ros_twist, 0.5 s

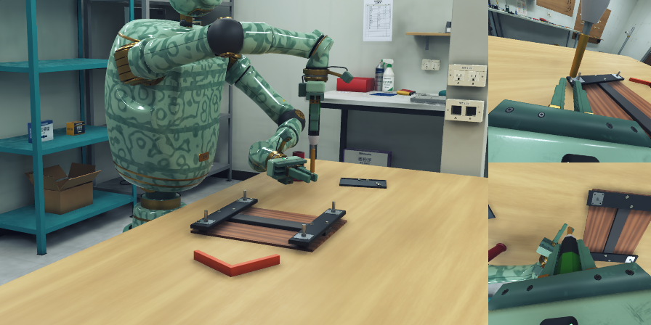R 521 -44 236, 0 0 -100, 34 -94 0, 30. L 511 -39 89, 90 -42 -12, -43 -90 0, 16. Base. Camera 1163 -1779 502, -43 88 -20, 90 44 2

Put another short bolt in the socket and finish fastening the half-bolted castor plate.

right_twist: {linear: {x: -0.039, y: -0.094, z: 0.036}, angular: {x: 0.00, y: 0.00, z: 0.00}}
right_gripper: {position: 0.000}
left_twist: {linear: {x: -0.024, y: 0.050, z: 0.000}, angular: {x: -0.35, y: 0.31, z: 0.11}}
left_gripper: {position: 0.012}
cmd_vel: {linear: {x: 0.000, y: 0.000}, angular: {z: 0.000}}
